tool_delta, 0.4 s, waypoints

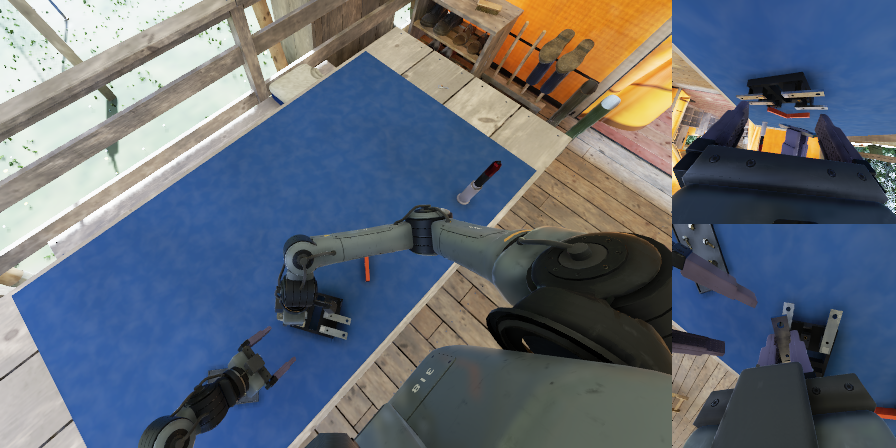R -126 785 34, -22 95 -20, -6 19 98, 19. L -157 794 -48, 54 67 51, -69 0 73, 94. Base. Head -43 69. Camera 904, 0 93 36, 100 0 0

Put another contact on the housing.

R494524517482483523489 L500500500
